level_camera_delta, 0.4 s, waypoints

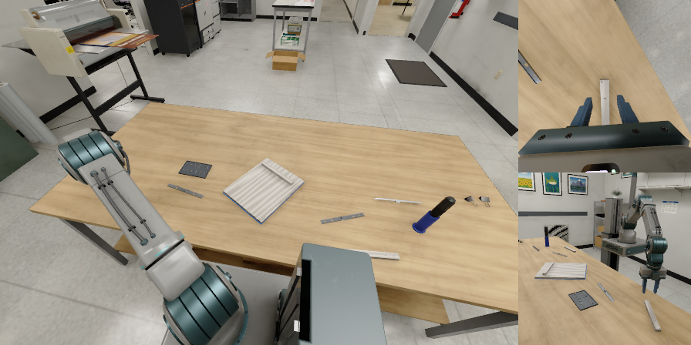R -583 699 552, 0 100 0, -69 0 -72, 45. Base. Head -80 47. Camera 785, 0 73 68, 100 0 0

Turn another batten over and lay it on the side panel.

R502500503500500500500 B508500496 E502500
